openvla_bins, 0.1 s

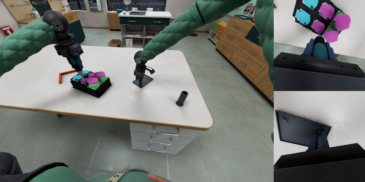R 28 -59 771, 1 70 71, -24 70 -68, 11. L -341 -142 576, -1 69 72, 99 9 -8, 36. Base. Camera 526, 0 -70 -72

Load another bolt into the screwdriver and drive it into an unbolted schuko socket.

128 128 128 128 128 128 26 128 128 128 128 128 128 68 128 128 128
